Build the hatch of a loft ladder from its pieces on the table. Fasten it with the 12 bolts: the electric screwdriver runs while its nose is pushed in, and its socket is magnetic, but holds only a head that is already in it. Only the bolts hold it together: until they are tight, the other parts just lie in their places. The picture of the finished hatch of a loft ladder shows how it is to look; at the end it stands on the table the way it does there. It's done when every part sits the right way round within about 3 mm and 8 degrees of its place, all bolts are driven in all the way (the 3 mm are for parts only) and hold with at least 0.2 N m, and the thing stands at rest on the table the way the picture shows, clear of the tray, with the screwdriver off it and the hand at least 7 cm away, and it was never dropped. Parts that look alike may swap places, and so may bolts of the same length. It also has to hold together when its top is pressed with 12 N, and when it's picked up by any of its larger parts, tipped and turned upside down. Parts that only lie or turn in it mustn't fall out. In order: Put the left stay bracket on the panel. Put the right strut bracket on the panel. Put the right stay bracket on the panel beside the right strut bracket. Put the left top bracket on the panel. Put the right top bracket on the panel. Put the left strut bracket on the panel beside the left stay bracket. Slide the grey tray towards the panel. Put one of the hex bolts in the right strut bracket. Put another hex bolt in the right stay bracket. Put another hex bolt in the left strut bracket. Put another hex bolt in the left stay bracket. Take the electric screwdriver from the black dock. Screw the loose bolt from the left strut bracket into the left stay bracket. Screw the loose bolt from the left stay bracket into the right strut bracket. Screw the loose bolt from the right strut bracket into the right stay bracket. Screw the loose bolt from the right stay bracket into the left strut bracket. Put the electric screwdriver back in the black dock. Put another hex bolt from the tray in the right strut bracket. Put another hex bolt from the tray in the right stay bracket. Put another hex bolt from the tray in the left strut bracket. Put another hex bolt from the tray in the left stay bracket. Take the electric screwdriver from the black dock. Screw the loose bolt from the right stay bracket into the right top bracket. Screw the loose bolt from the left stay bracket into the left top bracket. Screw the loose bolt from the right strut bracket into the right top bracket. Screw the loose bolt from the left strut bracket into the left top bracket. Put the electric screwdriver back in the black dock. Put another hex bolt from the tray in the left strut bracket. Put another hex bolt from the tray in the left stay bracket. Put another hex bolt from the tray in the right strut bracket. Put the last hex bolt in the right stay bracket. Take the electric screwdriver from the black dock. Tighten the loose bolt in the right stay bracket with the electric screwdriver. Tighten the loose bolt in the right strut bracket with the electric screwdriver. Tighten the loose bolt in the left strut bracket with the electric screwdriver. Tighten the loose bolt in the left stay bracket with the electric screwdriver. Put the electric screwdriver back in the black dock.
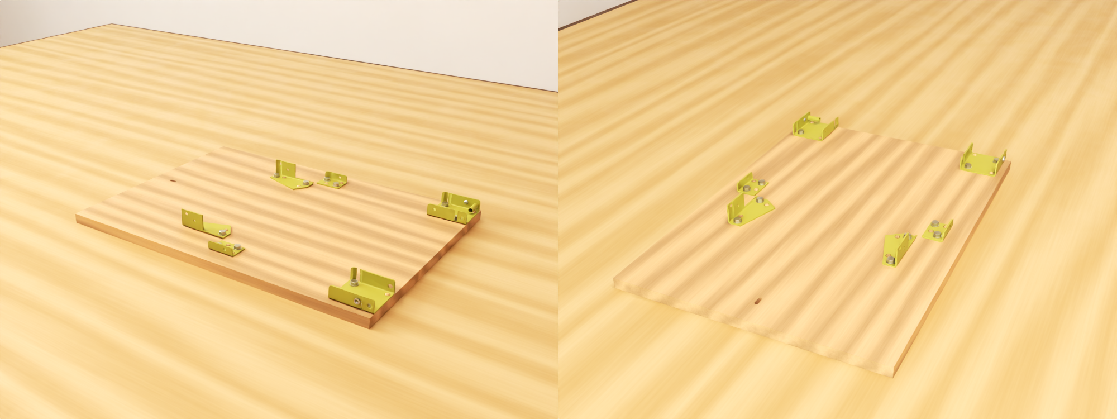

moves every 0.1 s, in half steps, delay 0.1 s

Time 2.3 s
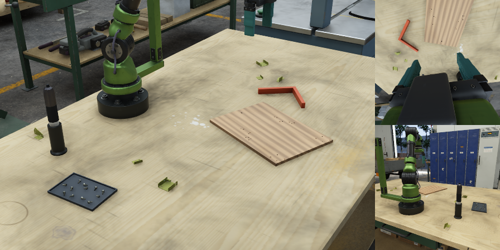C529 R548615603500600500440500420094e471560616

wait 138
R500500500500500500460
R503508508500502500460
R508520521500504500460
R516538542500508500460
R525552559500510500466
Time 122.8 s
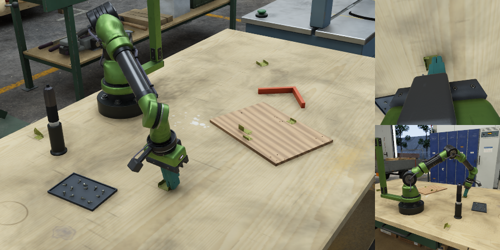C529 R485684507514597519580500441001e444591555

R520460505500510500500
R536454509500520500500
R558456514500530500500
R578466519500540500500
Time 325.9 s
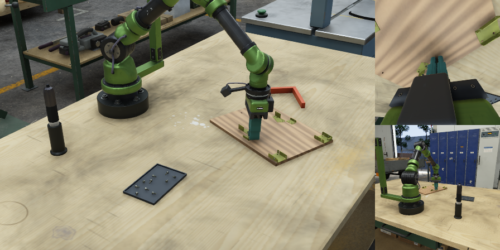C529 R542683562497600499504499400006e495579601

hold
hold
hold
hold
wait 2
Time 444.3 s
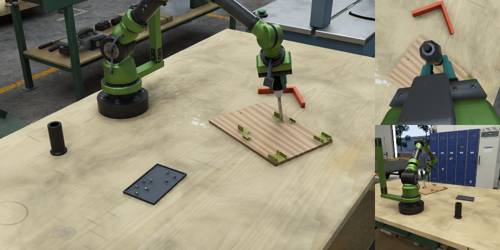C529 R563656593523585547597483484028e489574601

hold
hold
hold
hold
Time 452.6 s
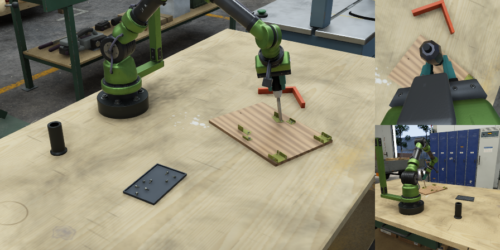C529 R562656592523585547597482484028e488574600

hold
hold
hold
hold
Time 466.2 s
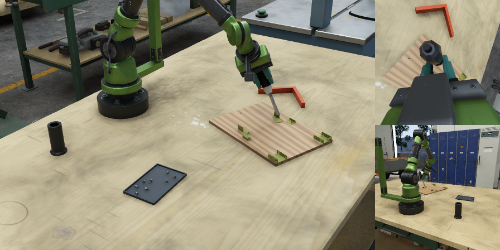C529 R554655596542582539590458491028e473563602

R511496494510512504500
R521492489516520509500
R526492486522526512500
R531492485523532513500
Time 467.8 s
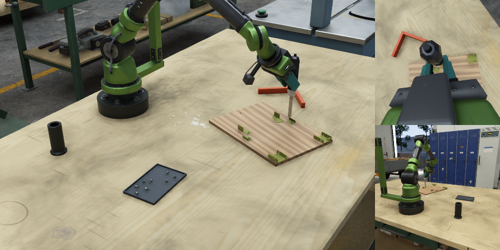C529 R573653587554577535555500417028e484570601

hold
hold
hold
hold
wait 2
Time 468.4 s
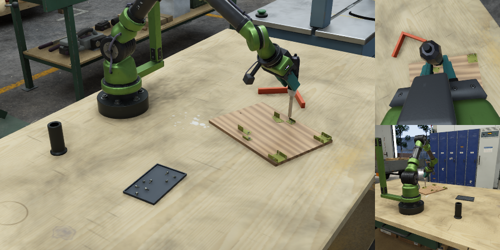C529 R573653587553577535555500417028e484570601

hold
hold
hold
hold
hold
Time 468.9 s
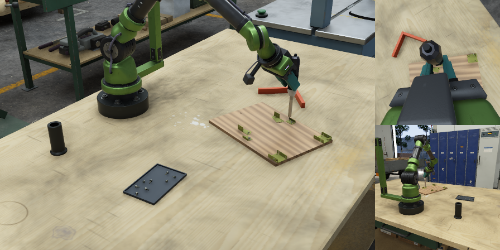C529 R573653587553577535555500417028e484570601

hold
hold
hold
hold
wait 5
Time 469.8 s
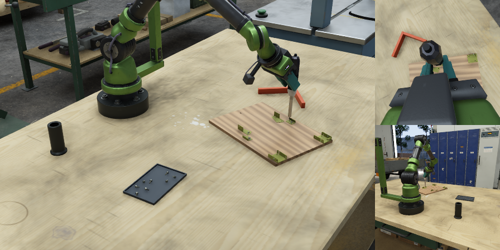C529 R573653587553577535555500417028e484570601

hold
hold
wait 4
R500500500
R500504500
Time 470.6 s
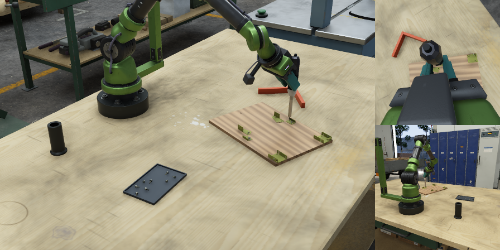C529 R573653587553577535555500417028e484570601

R500506500
R500504500
R500504500
R500504500
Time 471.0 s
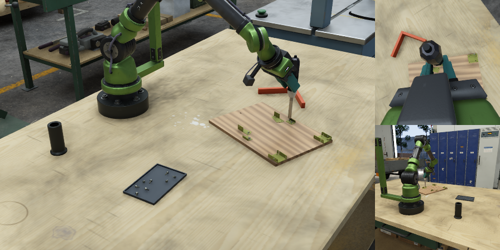C529 R573654587553577535555500417028e484570600

R501502499
R501502499
R500502500
R500502500
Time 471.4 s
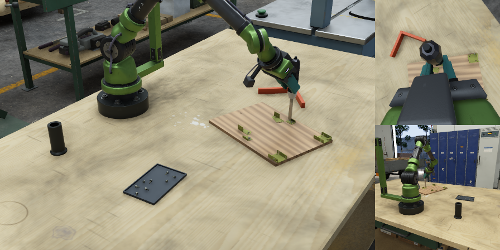C529 R573655587553577535555500417028e485571600

hold
R500500500
hold
hold
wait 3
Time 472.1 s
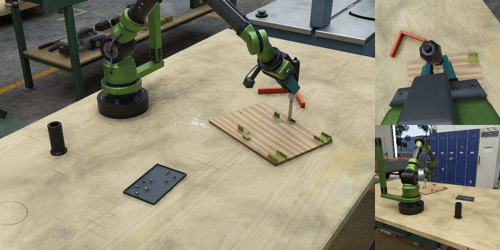C529 R573656587553577535555500417028e485571600

hold
hold
hold
hold
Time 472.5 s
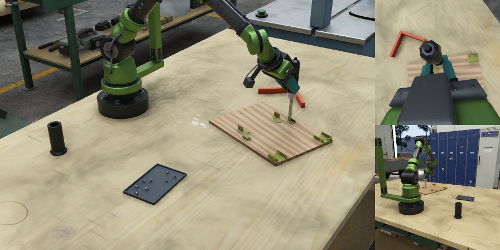C529 R573656587553577535555500417028e485571600

hold
hold
hold
hold
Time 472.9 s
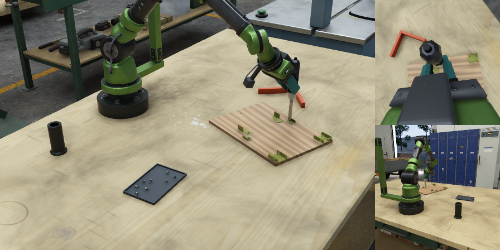C529 R573656587553577535555500417028e485571600

hold
hold
hold
hold
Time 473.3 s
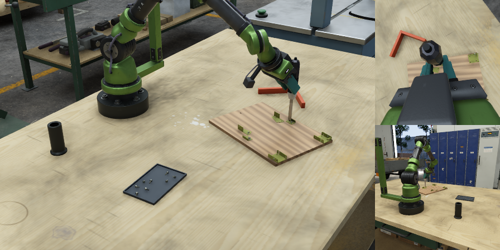C529 R573656587553577535555500417028e485571600

hold
hold
hold
hold
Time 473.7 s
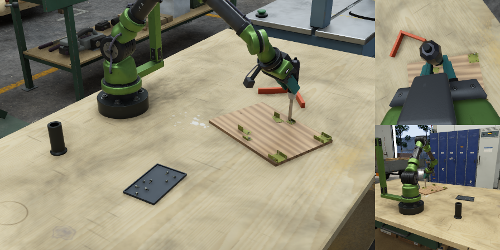C529 R573656587553577535555500417028e485571600

hold
hold
hold
hold
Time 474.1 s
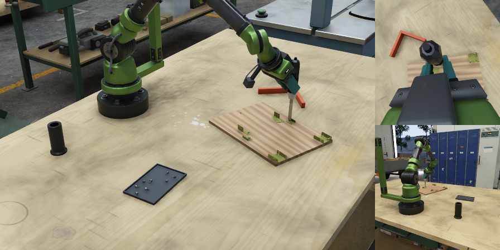C529 R573656587553577535555500417028e485571600

hold
hold
hold
hold
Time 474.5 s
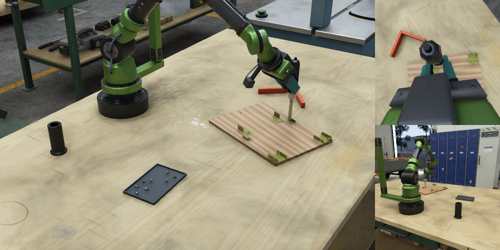C529 R573656587553577535555500417028e485571600

hold
hold
R500500500
R500502500
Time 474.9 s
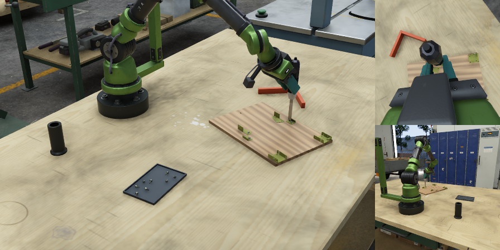C529 R573656587553577535555500417028e485571600

hold
R500504500
R500506500
R500508500
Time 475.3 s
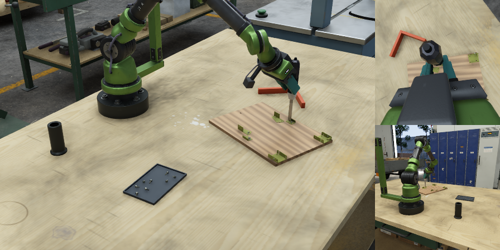C529 R573656587553577536555500417028e485571600

R500508500
R500508500
hold
R501508501
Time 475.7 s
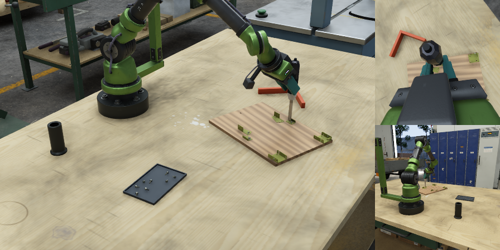C529 R573656587553577536555501417028e485571599

hold
R500508503
R499508501
hold
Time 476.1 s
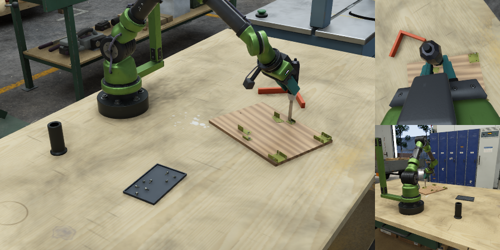C529 R573656587553577535555500417028e485571600

hold
R500510500
hold
R501508499
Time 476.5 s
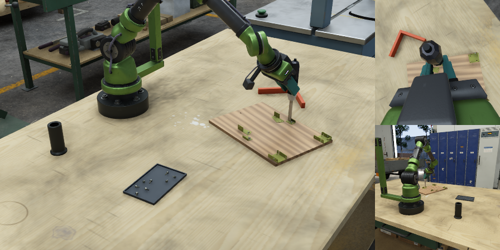C529 R573657587554577536555500417028e485571599

hold
R503508500
hold
R501508501
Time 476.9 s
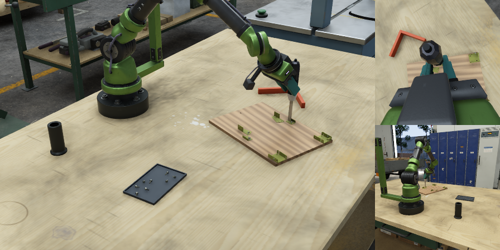C529 R573657587553577536555501417028e485572599

R500508503
hold
R499508501
hold
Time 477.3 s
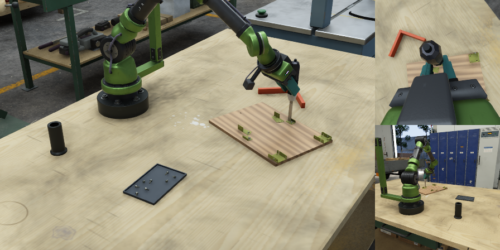C529 R573657587553577536555500417028e485571599

R497508500
R499508499
R501508499
hold
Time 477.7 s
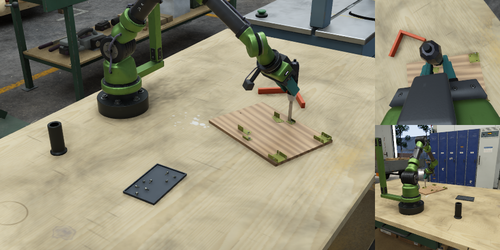C529 R573657587554576536555501417028e485571599

R501510501
hold
hold
hold
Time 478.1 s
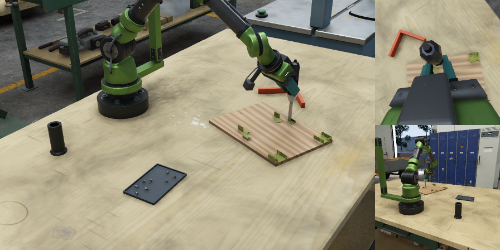C529 R573657587553577536555501417028e485572599

hold
hold
hold
hold
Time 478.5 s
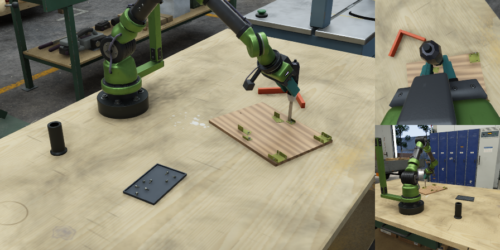C529 R573657587553577536555501417028e485572599

hold
hold
hold
hold
hold
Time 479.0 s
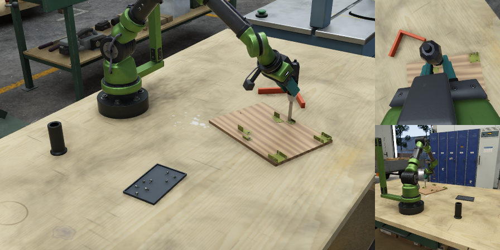C529 R573657587553577536555501417028e485572599

hold
hold
hold
hold
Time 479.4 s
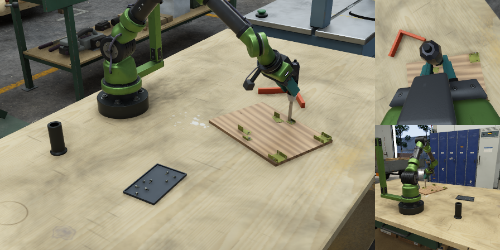C529 R573657587553577536555501417028e485572599

hold
hold
hold
R500506500
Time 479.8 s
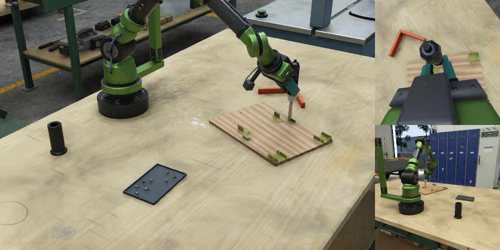C529 R573657587553577536555501417028e485572599

R500502500
R500500500
R500500500
R500498500
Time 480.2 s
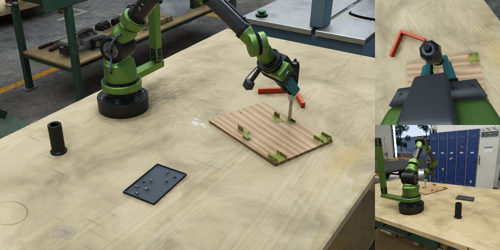C529 R573657587553577536555501417028e485571599

hold
hold
hold
hold
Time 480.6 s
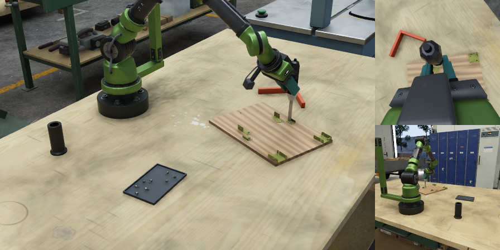C529 R573657587553577536555500417028e485571599

hold
hold
hold
hold
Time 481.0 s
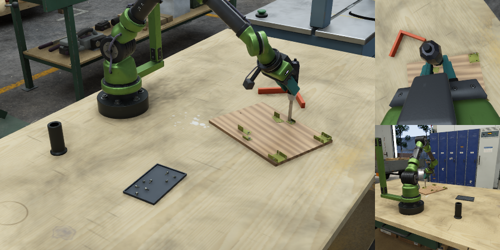C529 R573657587553577536555500417028e485571599

hold
hold
hold
hold
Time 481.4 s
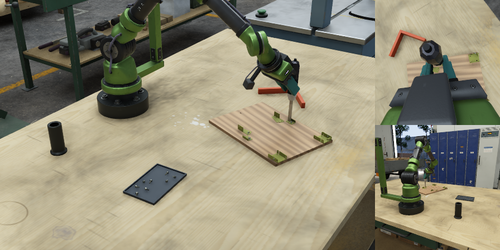C529 R573657587553577536555500417028e485571599

hold
hold
hold
hold
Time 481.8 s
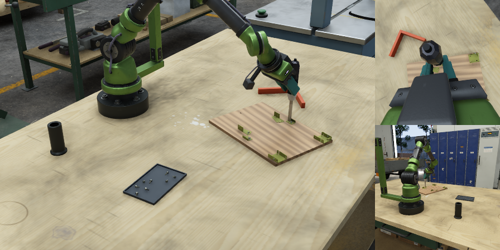C529 R573657587553577536555500417028e485571599

hold
hold
hold
hold
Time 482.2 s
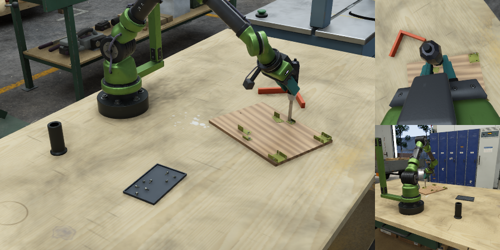C529 R573657587553577536555500417028e485571599

hold
hold
hold
hold
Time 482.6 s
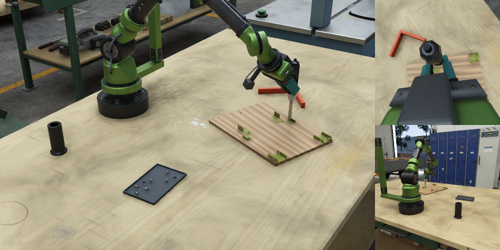C529 R573657587553577536555500417028e485571599

hold
hold
hold
hold
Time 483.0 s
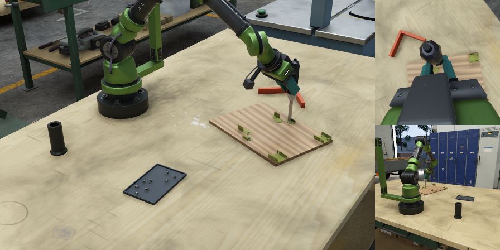C529 R573657587553577536555500417028e485571599

hold
hold
hold
hold
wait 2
